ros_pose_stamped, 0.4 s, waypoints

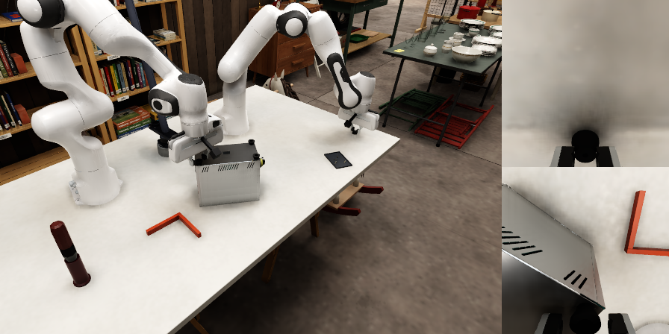R 395 -123 206, 0 0 -100, 0 -100 0, 38. L 525 740 26, 0 0 -100, -100 0 0, 18. Camera 1175 -675 847, -57 58 -58, 72 70 0
right_pose: {position: {x: 0.3949, y: -0.1230, z: 0.2059}, orientation: {x: -1.000, y: 0.002, z: 0.001, w: 0.000}}
right_gripper: {position: 0.0377}
left_pose: {position: {x: 0.5246, y: 0.7403, z: 0.0256}, orientation: {x: 0.707, y: -0.707, z: 0.000, w: 0.003}}
left_gripper: {position: 0.0178}

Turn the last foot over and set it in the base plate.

right_pose: {position: {x: 0.4030, y: -0.1123, z: 0.2472}, orientation: {x: -0.977, y: 0.150, z: 0.147, w: 0.023}}
left_pose: {position: {x: 0.5169, y: 0.6460, z: 0.1046}, orientation: {x: 0.703, y: -0.701, z: 0.082, w: 0.086}}
left_gripper: {position: 0.0152}
